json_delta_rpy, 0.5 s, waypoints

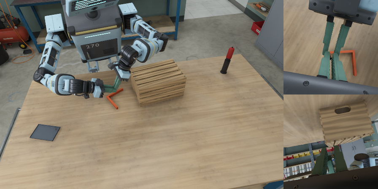R 579 8 199, -8 88 -47, -100 -9 1, 16. L 577 26 218, 4 -47 -88, -100 -9 0, 6. Base. Camera 1342 -26 931, -66 17 -73, 30 95 -4

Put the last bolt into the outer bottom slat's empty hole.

{"right": {"position": {"x": 2.3, "y": -77.8, "z": -12.7}, "rotation": {"roll": -7.2, "pitch": -8.5, "yaw": 15.3}}, "left": {"position": {"x": -29.5, "y": 75.4, "z": 5.6}, "rotation": {"roll": 10.8, "pitch": 0.6, "yaw": 0.1}, "grip": 0.00}, "base": {"forward": 0.1, "left": 0.3, "turn_left": 0.0}}
